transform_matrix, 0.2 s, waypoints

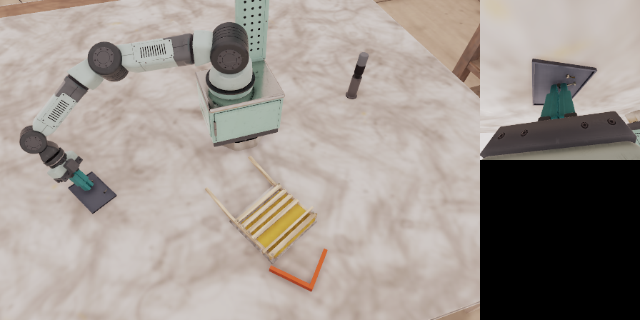R 100 -571 21, 29 41 -86, -81 58 0, 6. Camera 901 -280 1010, -59 19 -78, 30 95 0
matrix: -0.504 -0.812 0.294 0.100 -0.703 0.583 0.407 -0.571 -0.502 -0.002 -0.865 0.021; gripper: 0.006

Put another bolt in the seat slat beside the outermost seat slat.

gripper: 0.011
